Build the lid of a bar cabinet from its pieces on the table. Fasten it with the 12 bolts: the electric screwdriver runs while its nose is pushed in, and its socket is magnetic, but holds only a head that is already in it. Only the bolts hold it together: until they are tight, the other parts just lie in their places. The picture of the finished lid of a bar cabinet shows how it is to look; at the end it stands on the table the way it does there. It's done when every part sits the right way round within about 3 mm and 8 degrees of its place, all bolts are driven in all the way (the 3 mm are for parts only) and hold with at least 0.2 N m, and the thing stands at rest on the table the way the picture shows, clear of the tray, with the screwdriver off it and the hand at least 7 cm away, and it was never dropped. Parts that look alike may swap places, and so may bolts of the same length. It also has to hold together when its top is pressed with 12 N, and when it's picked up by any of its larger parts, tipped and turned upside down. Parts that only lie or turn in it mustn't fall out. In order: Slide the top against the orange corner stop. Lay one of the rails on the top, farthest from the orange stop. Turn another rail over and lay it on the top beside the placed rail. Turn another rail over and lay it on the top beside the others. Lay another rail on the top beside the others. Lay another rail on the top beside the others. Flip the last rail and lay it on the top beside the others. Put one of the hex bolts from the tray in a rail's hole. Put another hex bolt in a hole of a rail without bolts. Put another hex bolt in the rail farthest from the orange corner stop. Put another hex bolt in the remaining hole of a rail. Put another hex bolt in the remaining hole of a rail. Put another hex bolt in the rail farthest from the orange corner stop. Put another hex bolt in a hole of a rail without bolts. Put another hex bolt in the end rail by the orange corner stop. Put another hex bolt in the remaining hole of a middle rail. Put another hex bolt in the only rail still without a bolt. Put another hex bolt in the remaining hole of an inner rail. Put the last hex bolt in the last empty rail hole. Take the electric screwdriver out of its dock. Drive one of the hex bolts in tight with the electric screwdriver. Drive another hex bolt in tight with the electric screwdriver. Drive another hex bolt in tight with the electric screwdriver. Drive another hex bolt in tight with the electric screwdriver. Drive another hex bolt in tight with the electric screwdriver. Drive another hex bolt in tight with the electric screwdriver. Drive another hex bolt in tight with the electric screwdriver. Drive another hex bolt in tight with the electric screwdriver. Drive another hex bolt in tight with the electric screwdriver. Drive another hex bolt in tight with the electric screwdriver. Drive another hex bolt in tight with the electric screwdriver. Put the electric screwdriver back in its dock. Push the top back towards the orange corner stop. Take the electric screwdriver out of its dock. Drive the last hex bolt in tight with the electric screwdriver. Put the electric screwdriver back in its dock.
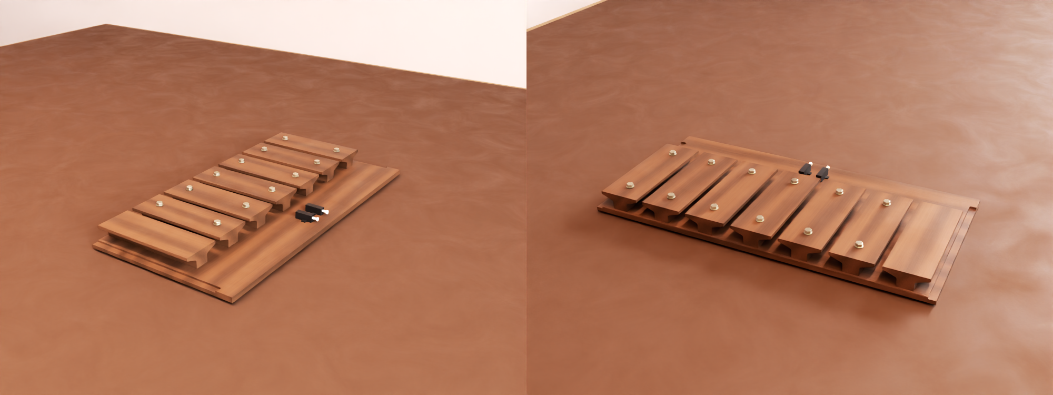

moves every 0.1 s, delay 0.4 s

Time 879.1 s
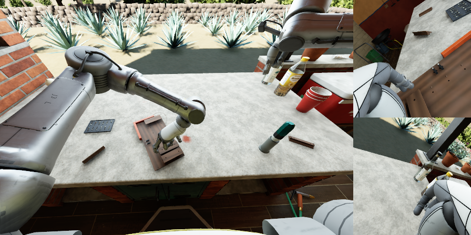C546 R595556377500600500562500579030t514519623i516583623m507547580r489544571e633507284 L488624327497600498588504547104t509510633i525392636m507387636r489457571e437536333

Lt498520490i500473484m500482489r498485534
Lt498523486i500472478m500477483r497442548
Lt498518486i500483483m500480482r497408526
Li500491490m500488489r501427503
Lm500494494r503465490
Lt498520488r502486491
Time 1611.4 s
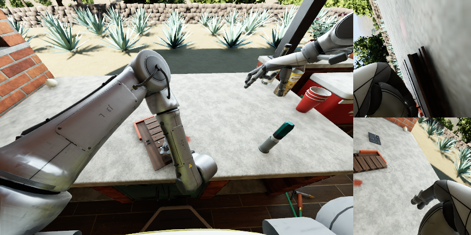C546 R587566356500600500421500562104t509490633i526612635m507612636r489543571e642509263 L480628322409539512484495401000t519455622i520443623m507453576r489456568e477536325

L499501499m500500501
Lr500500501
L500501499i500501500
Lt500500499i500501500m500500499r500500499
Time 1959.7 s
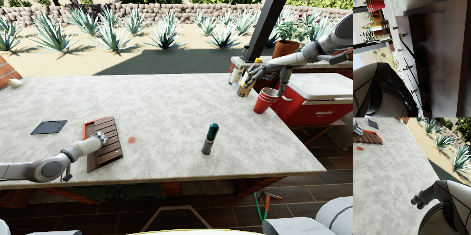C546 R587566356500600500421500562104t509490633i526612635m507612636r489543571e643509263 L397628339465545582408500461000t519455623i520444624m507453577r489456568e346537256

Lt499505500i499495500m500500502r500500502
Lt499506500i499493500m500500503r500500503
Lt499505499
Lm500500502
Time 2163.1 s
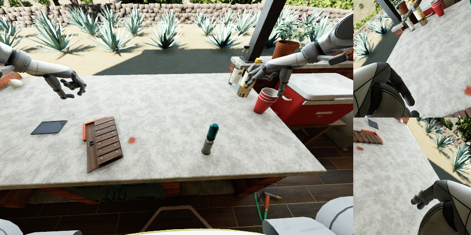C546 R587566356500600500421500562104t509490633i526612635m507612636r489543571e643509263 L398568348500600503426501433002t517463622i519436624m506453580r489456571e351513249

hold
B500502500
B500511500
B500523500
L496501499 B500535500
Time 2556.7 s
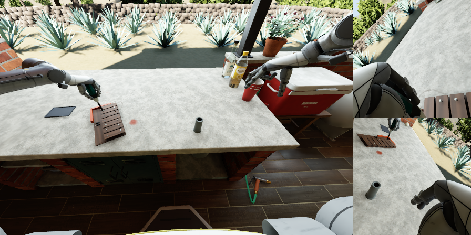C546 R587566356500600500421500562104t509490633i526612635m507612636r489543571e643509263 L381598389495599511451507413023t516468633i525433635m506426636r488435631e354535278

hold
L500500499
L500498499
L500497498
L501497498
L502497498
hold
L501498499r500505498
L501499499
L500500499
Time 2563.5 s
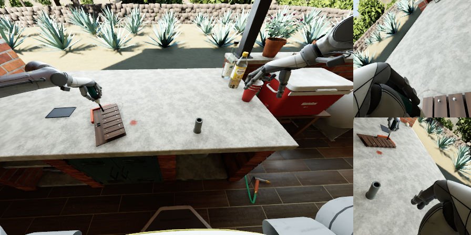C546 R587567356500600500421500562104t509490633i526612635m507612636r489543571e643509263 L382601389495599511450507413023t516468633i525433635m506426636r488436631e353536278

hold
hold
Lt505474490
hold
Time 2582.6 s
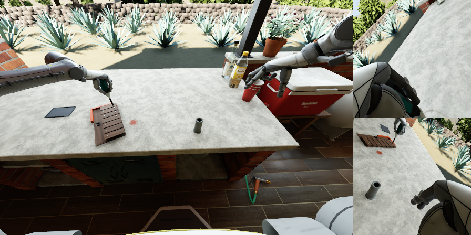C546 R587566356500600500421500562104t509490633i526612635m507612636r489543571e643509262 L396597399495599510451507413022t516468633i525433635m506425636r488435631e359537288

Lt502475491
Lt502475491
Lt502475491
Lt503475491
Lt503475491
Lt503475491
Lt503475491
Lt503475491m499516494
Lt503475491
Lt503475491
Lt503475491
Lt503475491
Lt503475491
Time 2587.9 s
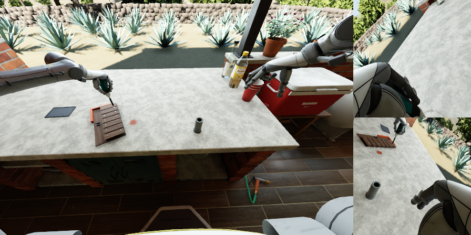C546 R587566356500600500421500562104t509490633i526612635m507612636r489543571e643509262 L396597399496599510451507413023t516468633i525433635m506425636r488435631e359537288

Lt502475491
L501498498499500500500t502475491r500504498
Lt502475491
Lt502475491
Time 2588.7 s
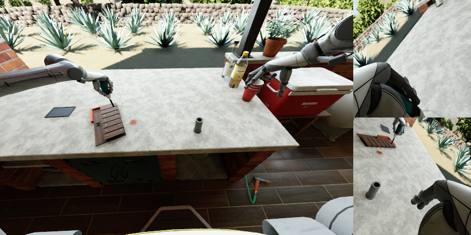C546 R587566356500600500421500562104t509490633i526612635m507612636r489543571e643509262 L396598397498600508451506413023t516468633i525434635m506425636r488435630e359538288

Lt502475491
Lt502475491
Lt502475491
Lt502475491
Lt502475491
Lt502475491
Lt502475491
Lt502475491
Lt502475491
Lt502475491
Lt502475491
Lt502475491
Lt502475491
Lt502475491
Lt502475491
Lt502475491
Lt502475491
Lt502475491
Lt502475491
Lt502475491
Lt502475491
Lt502475491
Lt502475491
Lt502475491
Lt502475491
Lt501475491
Lt501475491
Lt501475491
Lt501475491
Lt501475491
Lt501475491
Lt501475491
Lt501475491
Lt501475491
Lt501475491
Lt501475491
Lt501475491
L501498498t501475491
L501499497t501475491
Lt501475491
Lt501475491
L500498499t501475491
L500499499t501475491
L501500499t501475491
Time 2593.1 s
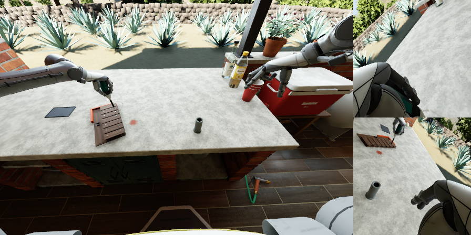C546 R587566356500600500421500562104t509490633i526612635m507612636r489543571e643509262 L397598397498600508451506413023t516468633i525434635m506425636r488435631e359538288

Lt501475491
Lt501475491
L500499499t501475491
Lt501475491
Lt501475491i498510497
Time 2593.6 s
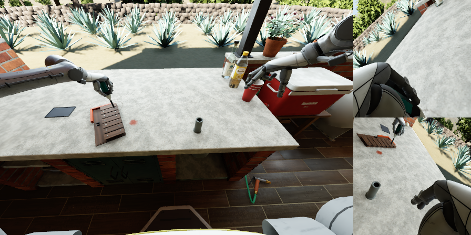C546 R587566356500600500421500562104t509490633i526612635m507612636r489543571e643509262 L397599397498600508451506413023t516468633i525434635m506425636r488435631e359538288

Lt501475491
Lt501475491
Lt501475491
Lt501475491
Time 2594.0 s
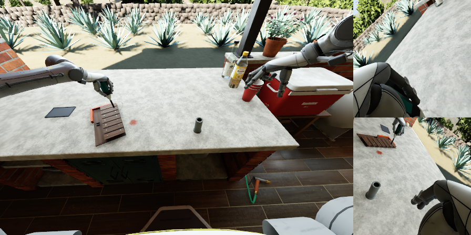C546 R587566356500600500421500562104t509490633i526612635m507612636r489543571e643509262 L397599397498600508451506413022t516468633i525434635m506425636r488435631e359538288

Lt501475491
Lt501475491
Lt501475491
Lt501475491
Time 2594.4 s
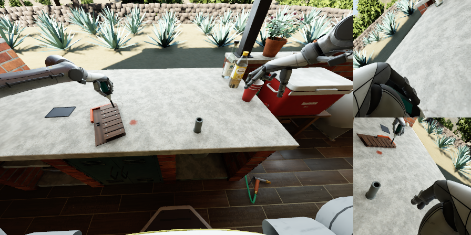C546 R587566356500600500421500562104t509490633i526612635m507612636r489543571e643509262 L397599397498600508451506413022t516468633i525434635m506425636r488435631e359538288

Lt501475491
Lt501475491
Lt501475491
Lt501475491
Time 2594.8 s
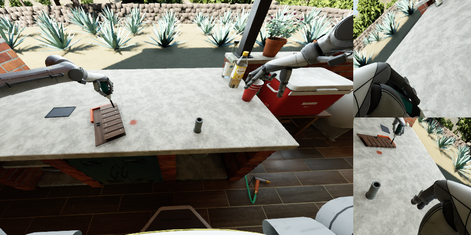C546 R587566356500600500421500562104t509490633i526612635m507612636r489543571e643509262 L397599397498600508451506413022t516468633i525434635m506425636r488435631e359538288

Lt501475491
Lt501475491
Lt501475491
Lt501475491
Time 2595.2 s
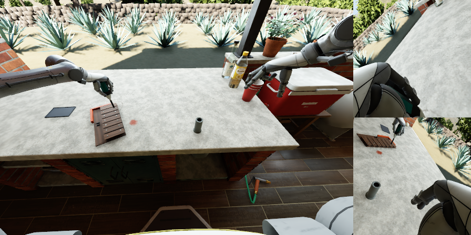C546 R587566356500600500421500562104t509490633i526612635m507612636r489543571e643509262 L397599397498600508451506413022t516468633i525434635m506425636r488435631e359538288

Lt501475491r500503500
Lt501475491
Lt501475491
Lt501475491r501504499
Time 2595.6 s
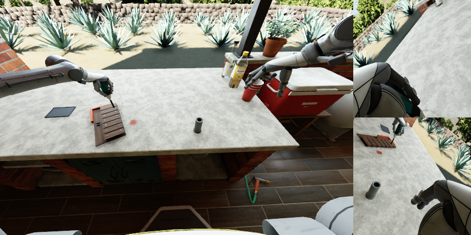C546 R587566356500600500421500562104t509490633i526612635m507612636r489543571e643509262 L397599397498600508451506413022t516468633i525434635m506425636r488435631e359538288

Lt501475491
Lt501475491
Lt500475491
Lt500475491
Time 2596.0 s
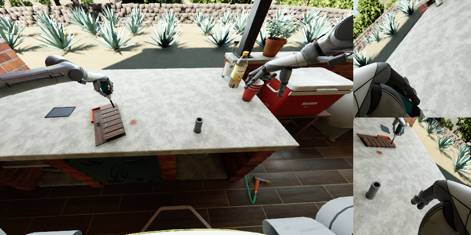C546 R587566356500600500421500562104t509490633i526612635m507612636r489543571e643509262 L397599397498600508451506413022t516468633i525434635m506425636r488435631e359538288

Lt500475491
Lt500475491
Lt500475491
Lt500475491
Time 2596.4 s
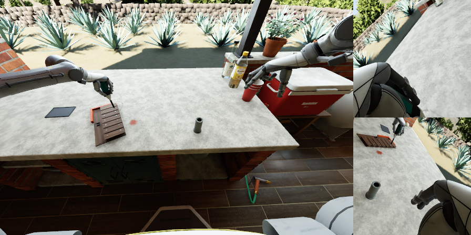C546 R587566356500600500421500562104t509490633i526612635m507612636r489543571e643509262 L397599397498600508451506413022t516468633i525434635m506425636r488435631e359538288

Lt500475491
Lt500475491
Lt500475491
Lt500475491
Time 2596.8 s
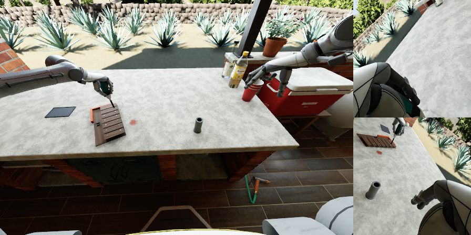C546 R587566356500600500421500562104t509490633i526612635m507612636r489543571e643509262 L397599397498600508451506413022t516468633i525434635m506425636r488435631e359538288

Lt500475491
Lt500475491
Lt500475491
Lt500475491
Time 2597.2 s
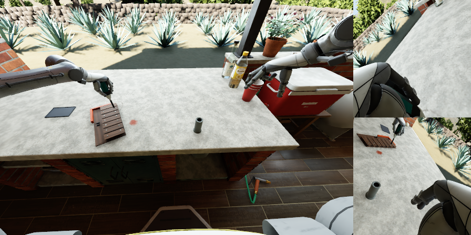C546 R587566356500600500421500562104t509490633i526612635m507612636r489543571e643509262 L397599397498600508451506413022t516468633i525434635m506425636r488435631e359538288

Lt500475491
Lt500475491
Lt500475491
Lt500475491
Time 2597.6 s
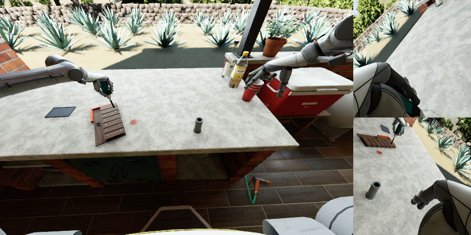C546 R587566356500600500421500562104t509490633i526612635m507612636r489543571e643509262 L397599397498600508451506413022t516468633i525434635m506425636r488435631e359538288

Lt500475491
L500500499t500475491
L500501499t500475491
L500502499t500475491r501505498
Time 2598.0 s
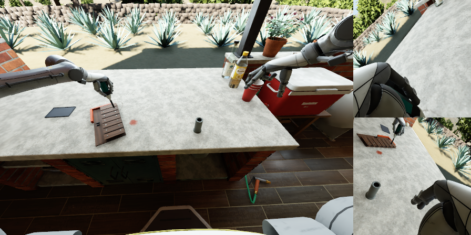C546 R587566356500600500421500562104t509490633i526612635m507612636r489543571e643509262 L397599397498600508451506413022t516468633i525434635m506425636r488435631e359538288

L500503499t500475491
L500503499t500475491r501504499
L500503499t500475491
Lt500475491
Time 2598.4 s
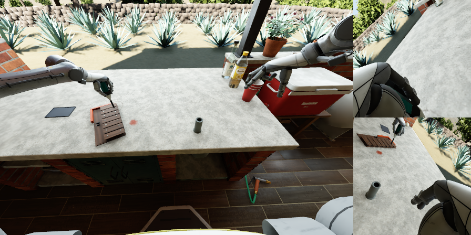C546 R587566356500600500421500562104t509490633i526612635m507612636r489543571e643509263 L397599397498600509451507413022t516468633i525434635m506425636r488435631e359538288

L499503499t500475491
Lt500475491
Lt500475491
Lt500475491
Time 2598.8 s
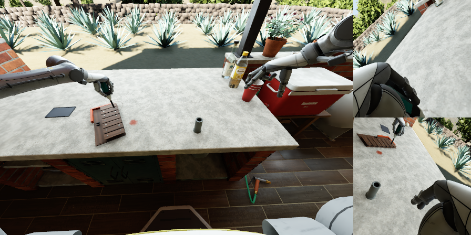C546 R587566356500600500421500562104t509490633i526612635m507612636r489543571e643509263 L397600397498600509451507413022t516468633i525434635m506425636r489435631e359539288

Lt500475491
Lt500475491
Lt500475491r500505498
Lt500475491
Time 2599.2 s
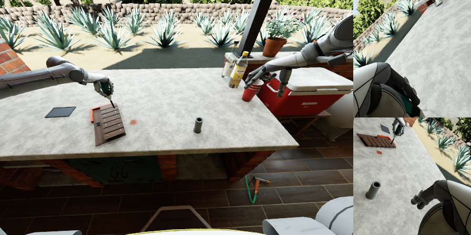C546 R587566356500600500421500562104t509490633i526612635m507612636r489543571e643509263 L397600397498600509451507413022t516468633i525434635m506425636r489435631e359539288

Lt500475491
Lt500475491m501516494r501504499
Lt499475491
Lt499475491
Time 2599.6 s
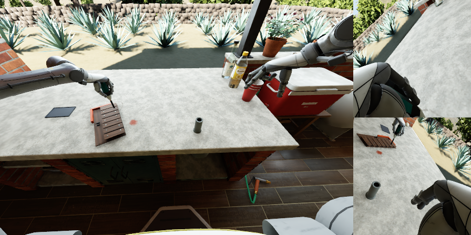C546 R587566356500600500421500562104t509490633i526612635m507612636r489543571e643509263 L397600397498600509451507413022t516468633i525434635m506425636r488435631e359539288

Lt499475491
Lt500475491
Lt500475491
Lt500475491
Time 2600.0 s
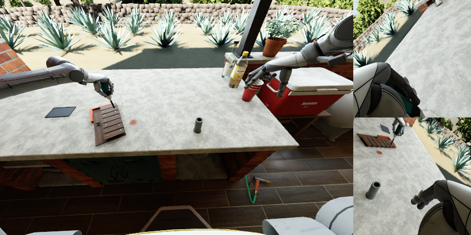C546 R587566356500600500421500562104t509490633i526612635m507612636r489543571e643509263 L397600397498600509451507413023t516468633i525434635m507425636r488435631e359539288

Lt500475491
Lt500475491
Lt500475491
Lt500475491i498509497
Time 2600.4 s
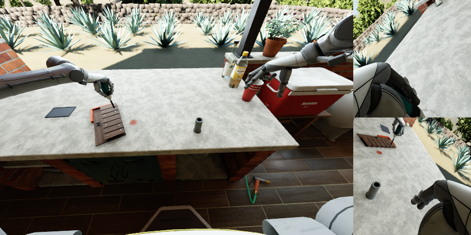C546 R587566356500600500421500562104t509490633i526612635m507612636r489543571e643509263 L397600397498600509451507413023t516468633i525434635m507426636r488435631e359539288

Lt500475491
Lt500475491
Lt500474491
Lt500474491
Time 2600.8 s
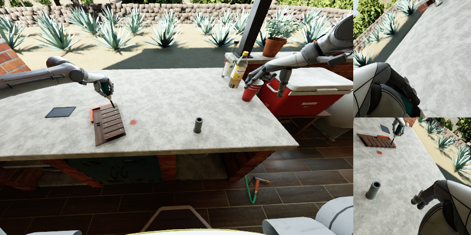C546 R587566356500600500421500562104t509490633i526612635m507612636r489543571e643509263 L397600397498600509451507413023t516468633i525434635m507426636r488435631e359539288

Lt500474491
Lt500474491
Lt500474491
Lt500474491
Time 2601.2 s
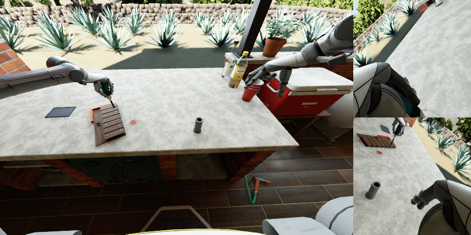C546 R587566356500600500421500562104t509490633i526612635m507612636r489543571e643509263 L397600397498600509451507413023t516468633i525434635m507426636r488435631e359539288

Lt500474491
Lt500474491
Lt500474491
Lt500474491
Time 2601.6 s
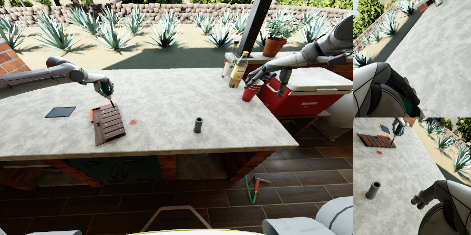C546 R587566356500600500421500562104t509490633i526612635m507612636r489543571e643509263 L397600397498600509451506413023t515469633i525434635m507426636r488435631e359539288

Lt500474491
Lt500474491
Lt500474491i499509497
Lt500474491
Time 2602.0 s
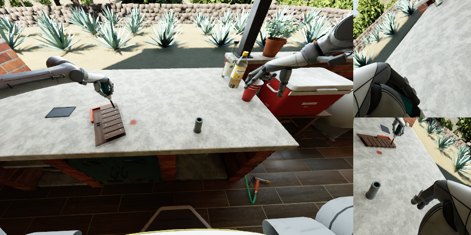C546 R587566356500600500421500562104t509490633i526612635m507612636r489543571e643509263 L397600397498600509451506413023t515469633i525434635m507426636r488435631e359539288

Lt500474491
Lt500474491
Lt501474491m499515494
Lt501474491
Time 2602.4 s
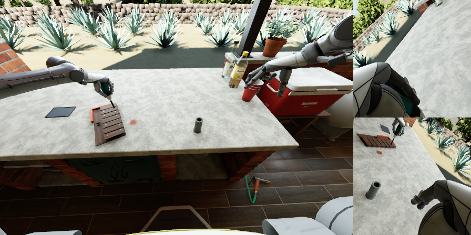C546 R587566356500600500421500562104t509490633i526612635m507612636r489543571e643509263 L397600397498600509451506413023t515469633i525434635m507426636r488435631e359539288

Lt501474491
Lt501474491
Lt501474491
Lt501474491r500505498
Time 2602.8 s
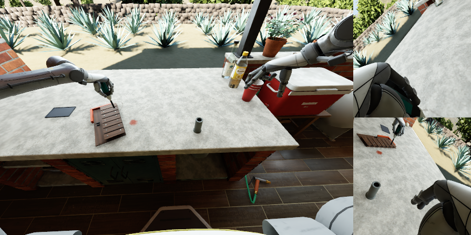C546 R587566356500600500421500562104t509490633i526612635m507612636r489543571e643509263 L397600397498600509451506413023t515469633i525434635m507426636r488435631e359539288

Lt501474491
Lt501474491
Lt501474491m499515495
Lt501474491
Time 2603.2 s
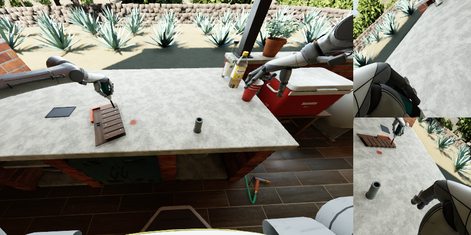C546 R587566356500600500421500562104t509490633i526612635m507612636r489543571e643509263 L397600397498600509451506413023t515469633i525434635m507426636r488435631e359539288

Lt501474491
Lt501474491
L500503499t501474491
L500504499t501474491
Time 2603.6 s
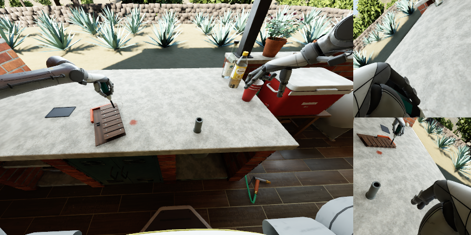C546 R587566356500600500421500562104t509490633i526612635m507612636r489543571e643509263 L397600397498600509451506413023t515469633i525434635m507426636r488436631e359539288

Lt501474491
L499504499t501474491
Lt501474491r501504499
L499504499t501474491
